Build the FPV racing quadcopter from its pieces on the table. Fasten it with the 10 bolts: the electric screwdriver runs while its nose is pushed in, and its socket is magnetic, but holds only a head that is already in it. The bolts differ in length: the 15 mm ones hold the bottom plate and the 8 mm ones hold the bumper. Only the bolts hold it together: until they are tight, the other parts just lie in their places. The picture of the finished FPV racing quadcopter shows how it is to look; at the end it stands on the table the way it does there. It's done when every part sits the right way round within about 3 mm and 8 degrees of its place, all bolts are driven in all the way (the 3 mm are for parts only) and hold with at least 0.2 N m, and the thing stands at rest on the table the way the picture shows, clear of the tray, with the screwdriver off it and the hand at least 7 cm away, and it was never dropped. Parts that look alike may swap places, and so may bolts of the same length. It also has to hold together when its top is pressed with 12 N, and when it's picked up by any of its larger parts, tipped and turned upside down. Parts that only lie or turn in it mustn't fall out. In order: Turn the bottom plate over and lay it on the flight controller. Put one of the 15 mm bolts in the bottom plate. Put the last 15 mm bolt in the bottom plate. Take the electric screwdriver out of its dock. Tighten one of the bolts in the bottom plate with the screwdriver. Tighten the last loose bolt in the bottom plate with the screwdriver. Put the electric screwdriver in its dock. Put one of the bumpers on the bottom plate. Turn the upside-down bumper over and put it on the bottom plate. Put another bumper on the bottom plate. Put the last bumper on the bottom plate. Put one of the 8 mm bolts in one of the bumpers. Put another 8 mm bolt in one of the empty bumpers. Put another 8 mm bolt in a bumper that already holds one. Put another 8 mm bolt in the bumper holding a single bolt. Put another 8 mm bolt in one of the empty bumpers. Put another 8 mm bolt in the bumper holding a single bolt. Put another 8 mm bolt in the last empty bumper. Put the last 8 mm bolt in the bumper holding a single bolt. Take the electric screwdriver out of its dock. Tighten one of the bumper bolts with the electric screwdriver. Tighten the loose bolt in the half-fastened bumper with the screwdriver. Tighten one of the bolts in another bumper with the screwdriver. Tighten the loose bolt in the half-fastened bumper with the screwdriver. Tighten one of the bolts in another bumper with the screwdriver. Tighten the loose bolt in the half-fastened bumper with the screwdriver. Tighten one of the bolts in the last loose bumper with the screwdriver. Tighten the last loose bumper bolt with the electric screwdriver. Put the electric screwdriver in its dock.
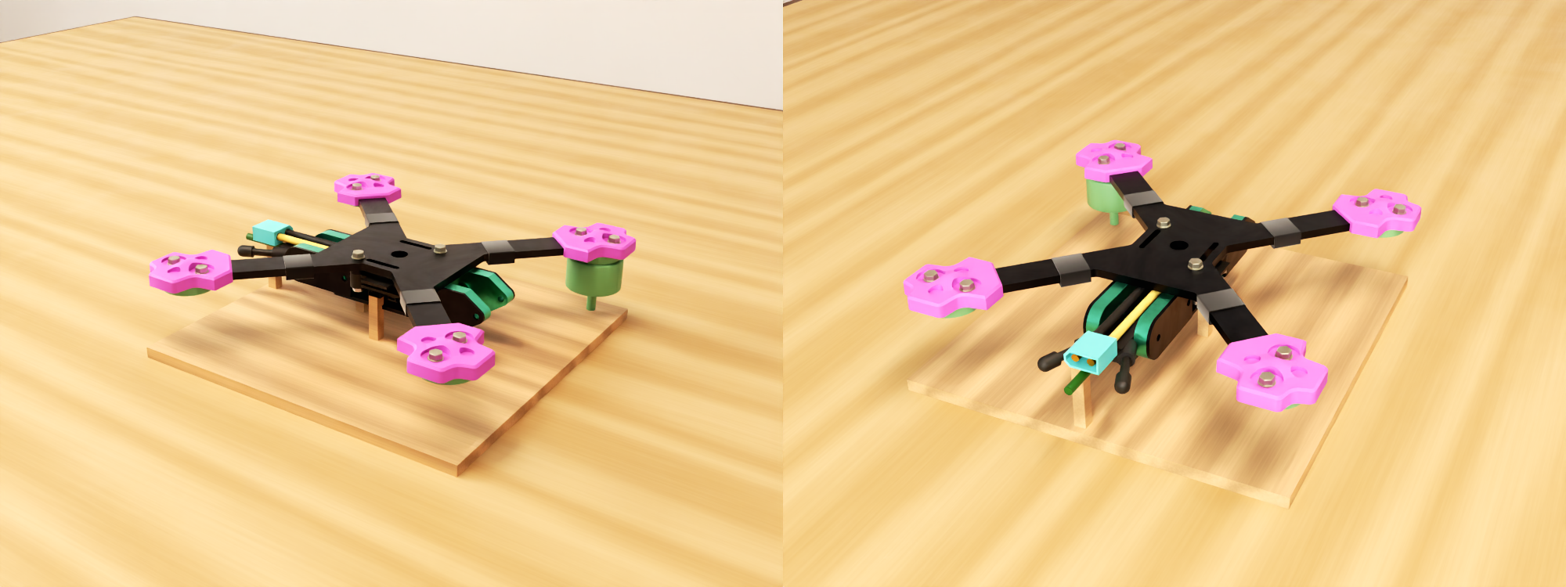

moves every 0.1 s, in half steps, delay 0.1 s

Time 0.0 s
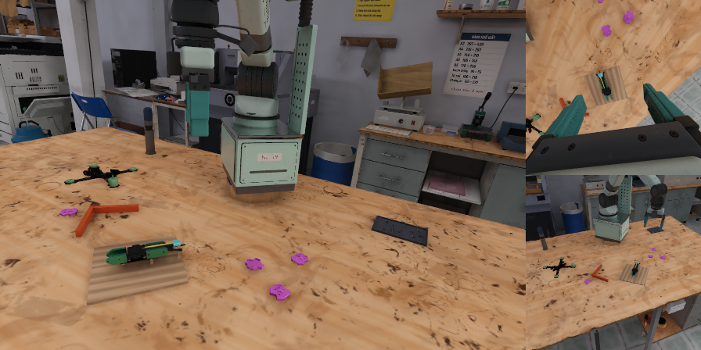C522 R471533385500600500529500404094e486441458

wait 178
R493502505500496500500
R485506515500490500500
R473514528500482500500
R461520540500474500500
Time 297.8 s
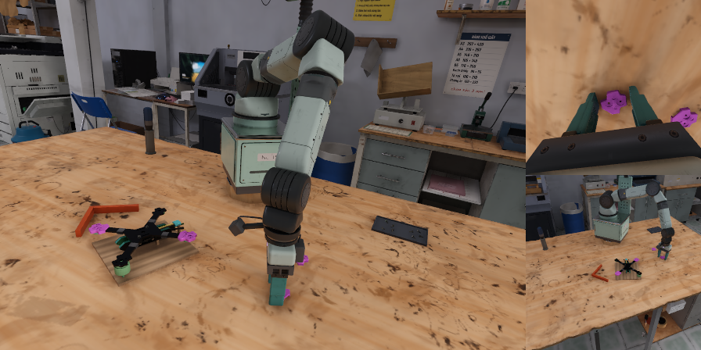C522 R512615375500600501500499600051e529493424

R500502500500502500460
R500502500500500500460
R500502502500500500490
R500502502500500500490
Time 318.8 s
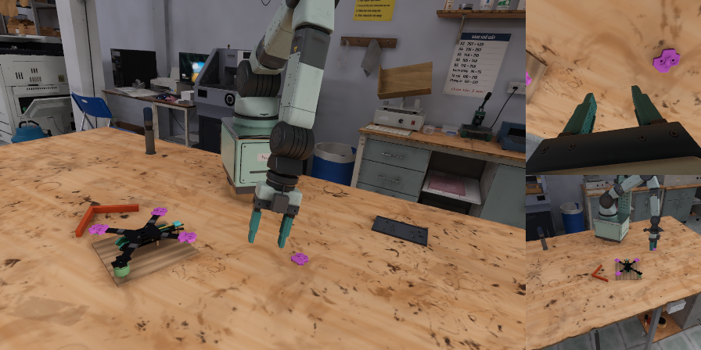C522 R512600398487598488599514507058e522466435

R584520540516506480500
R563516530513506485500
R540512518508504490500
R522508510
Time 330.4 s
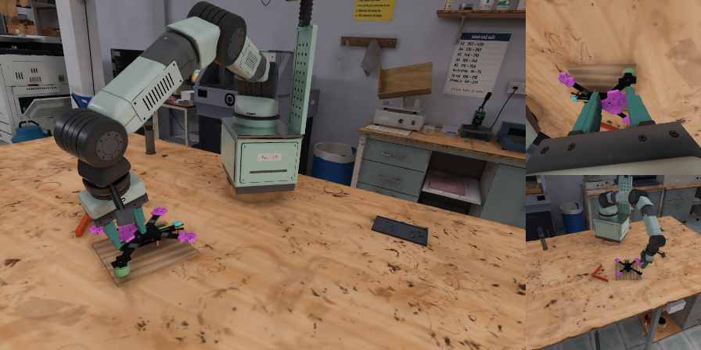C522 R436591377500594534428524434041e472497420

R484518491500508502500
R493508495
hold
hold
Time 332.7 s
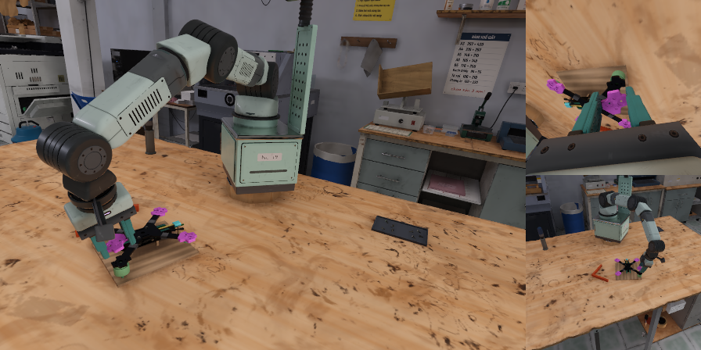C522 R433593376501594534426524437041e470501419

R504530497498502500500
R502534498498502500500
R504530497
R504522499498500500500
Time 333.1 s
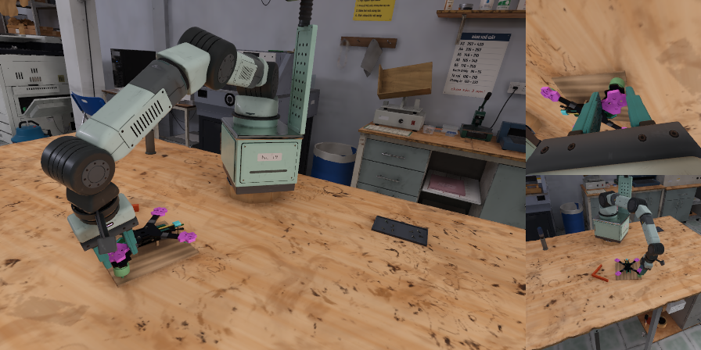C522 R434600376501594533425523437041e470505418

R502514500
R500508500
R500506500
R500506502
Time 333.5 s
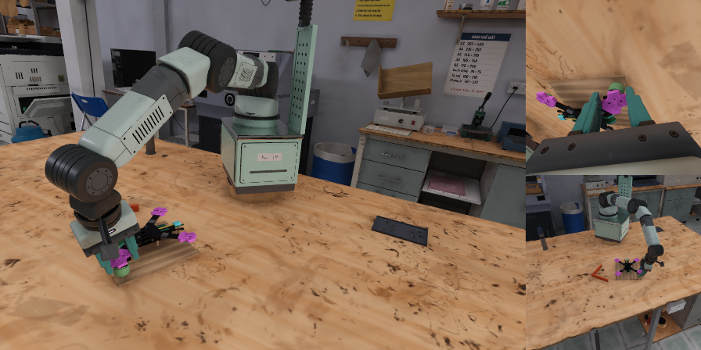C522 R434602376501595533425522437041e470506418

R499504504
R499502506498500500500
R502500508496500501500
R502500508492500502500
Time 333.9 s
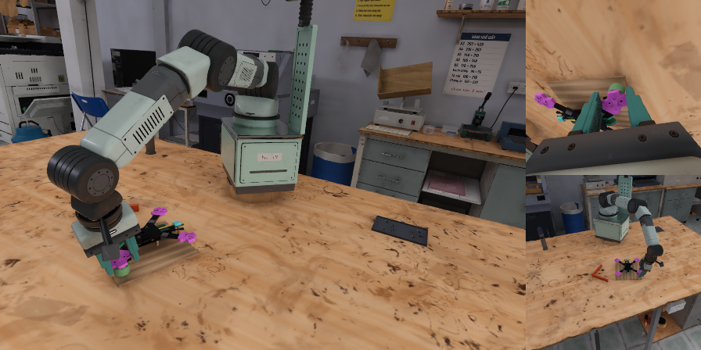C522 R434603377501595531425521437041e470504418

R501500506486500501500
R501502504480500500500
R498502502478500500500
R500504502478500502500
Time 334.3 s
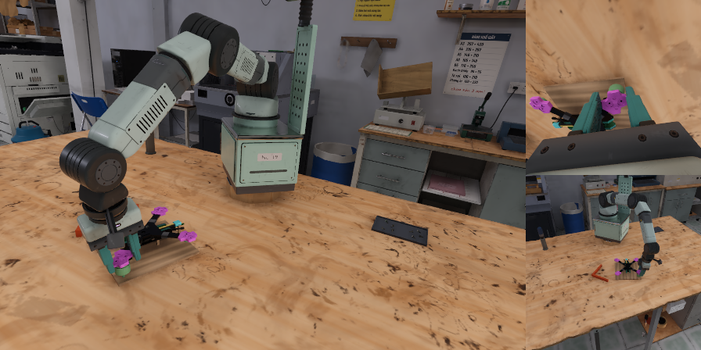C522 R435603377500598518425512435041e470495420

R500504502478500502500
R500502502478500500500
R498504502480502500500
R498504502484500501500
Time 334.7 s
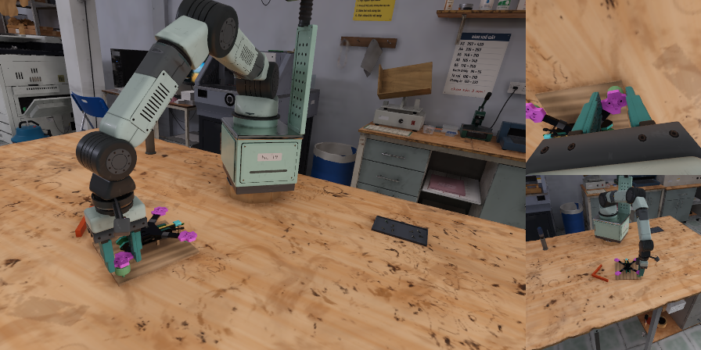C522 R435604377499600502425501434041e469487424

R498504502492500500500
R500504502
hold
hold
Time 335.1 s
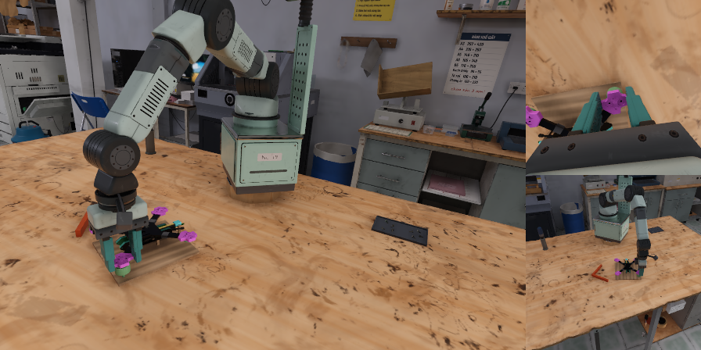C522 R435604377499600498425498434041e468486425

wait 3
R500504502500500500514
R500504502500500500511
hold
R500500500
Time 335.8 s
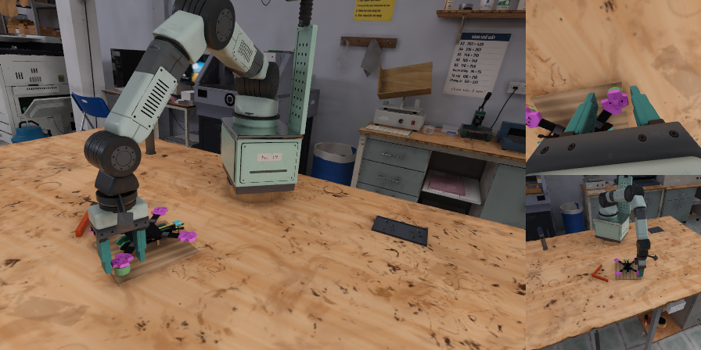C522 R435604377499600498425498434054e467486425

hold
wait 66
R498496500
R498490500
R504476499
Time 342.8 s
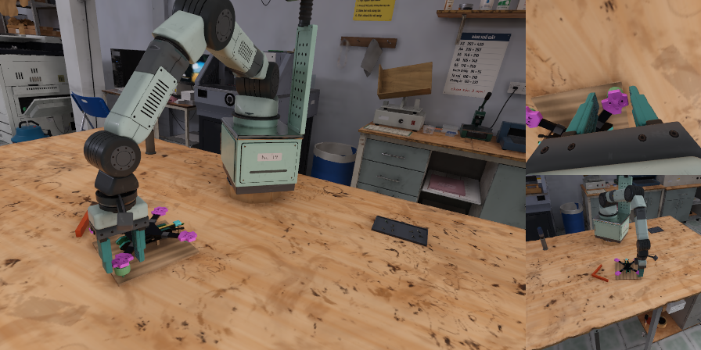C522 R434604377499600498425498434052e467485425

R512460500500500498500
R526440499499498496500
R541422502497496495500
R557416501494494491500
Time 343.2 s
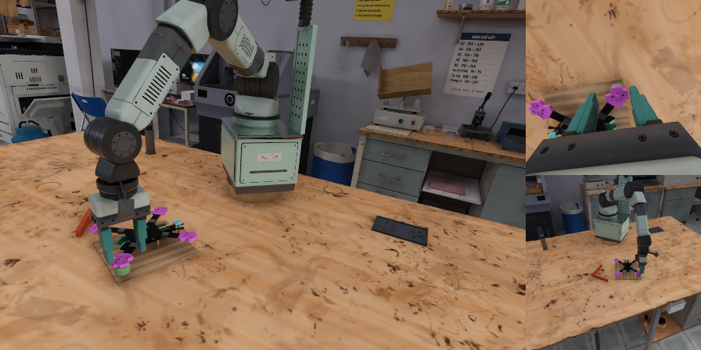C522 R437596377500600497425499434052e469480427

R566418503494494489500
R574422503495494487500
R581428506493494487500
R585432507493492487500
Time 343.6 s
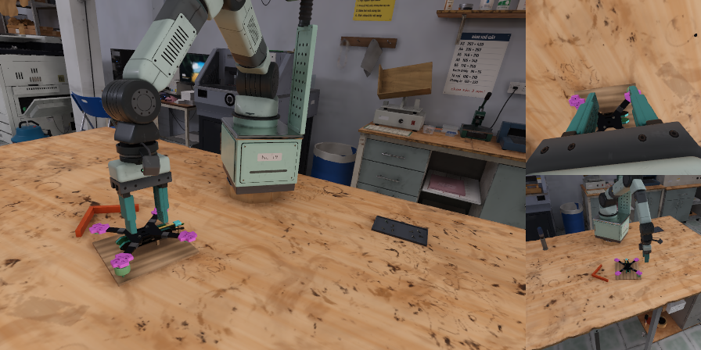C522 R452577378509599493429501430052e476462437

R586434509493492485500
R590438510493492485500
R593444516491492484500
R600448519491492484500
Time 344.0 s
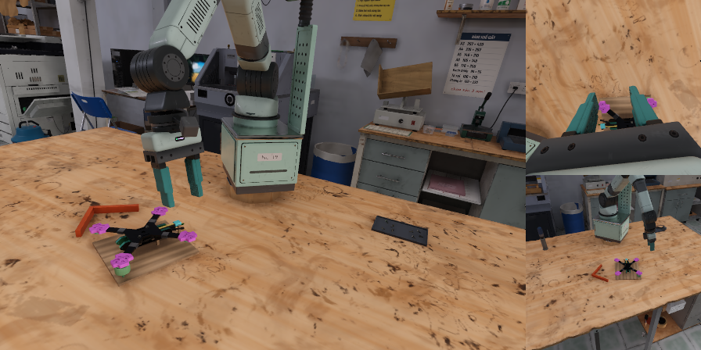C522 R470564380519597488433504426052e480451446

R598452521491492484478
R600456523491492484500
R603460524490490482500
R601468527490490482500
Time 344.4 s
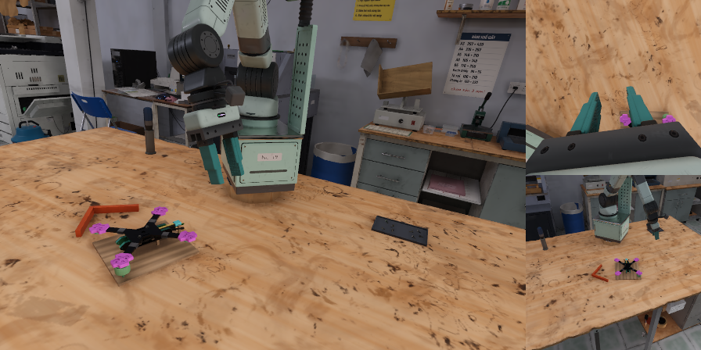C522 R491554385531593482438506422030e484443456

R602476529490490482500
R605482534490490482500
R603488536490490482500
R602494539490490482500
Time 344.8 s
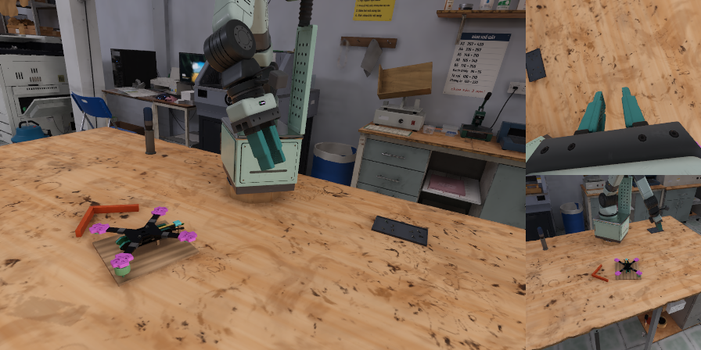C522 R510550390542588479444507418030e485440460

R602502541490490482500
R600510543490492482500
R599516547490492482500e489508488
R596520550491490484500
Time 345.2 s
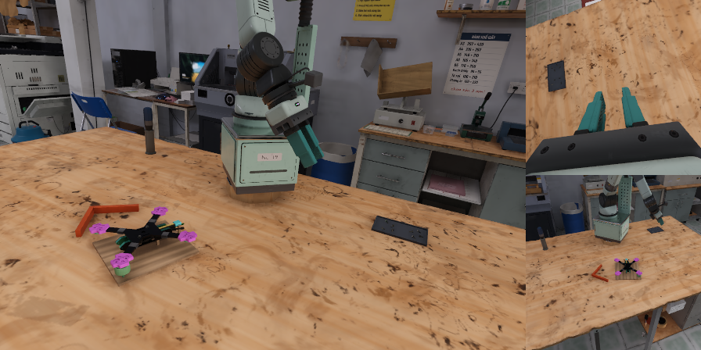C522 R534551400556579476451508413030e484440461

R587524548491490484500
R588528550491492484500e502526457
R586534550491492484500e546524454
R588542552490490482500
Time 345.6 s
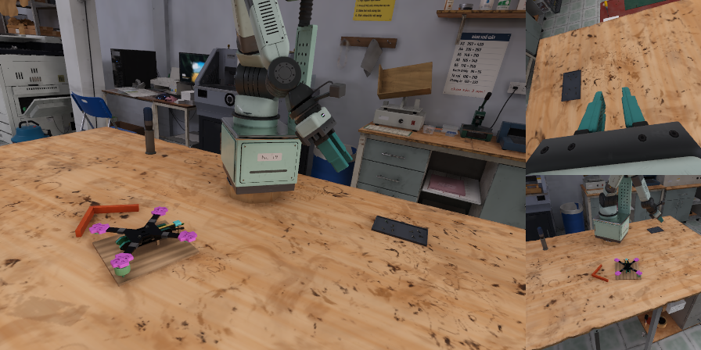C522 R553556410566571475458508410030e486445453

R581546547489492484500
R577552550489492484500
R573558551489492486500
R565562550491492485500
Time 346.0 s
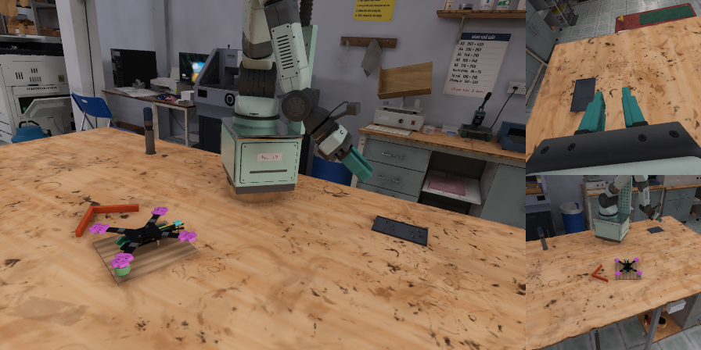C522 R568564419575562475464506407030e497451444

R566568552491492485500
R563572551491494485500
R559576549491494485500
R550578547493494487500
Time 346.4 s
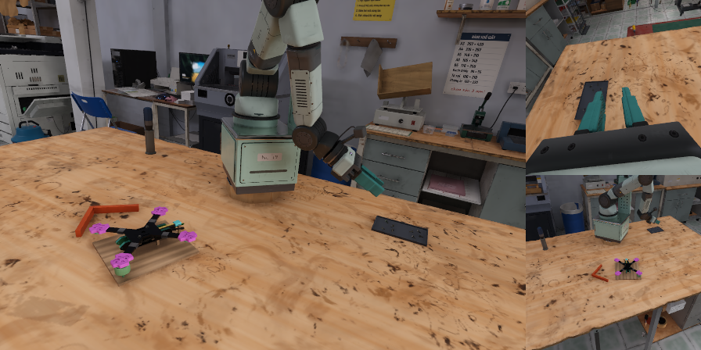C522 R581578430582552475469503405030e512470430

R545584542493494487500
R540586539494494489500
R534584536494494491500e530624478
R526566527496496493500
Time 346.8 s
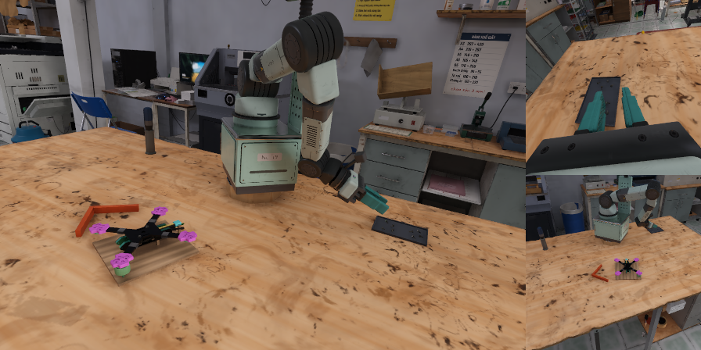C522 R592597440587543477474501403030e526502420

R518546519
R511526512500498498500
R505512505
hold
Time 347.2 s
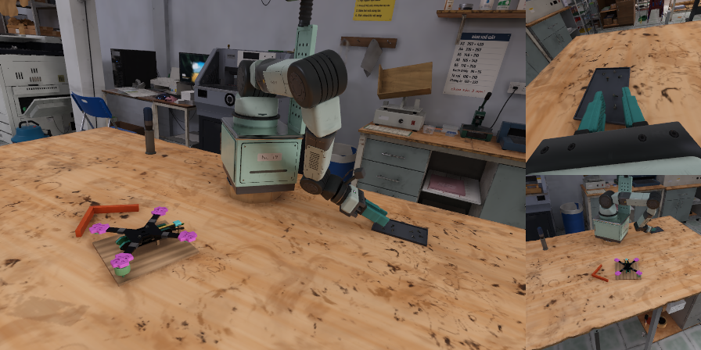C522 R595606443589540478475500403030e528511420

R500500500
hold
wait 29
R500500500500500498480
hold
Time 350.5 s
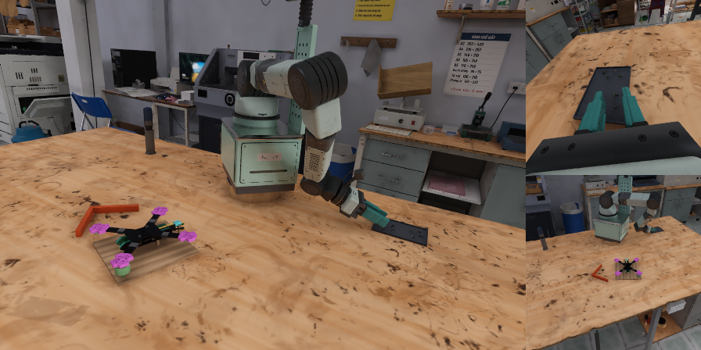C522 R595606443589540478476500403030e528511420

R500504500500502500500
R502506500
R502508502500504500500
R502510502
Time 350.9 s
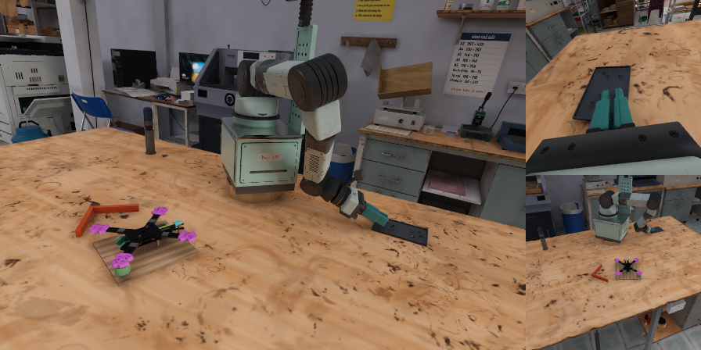C522 R595607443589540477475500403009e528513420

R500512502500502500500
R500510500
R500508498500502500500
R502508498
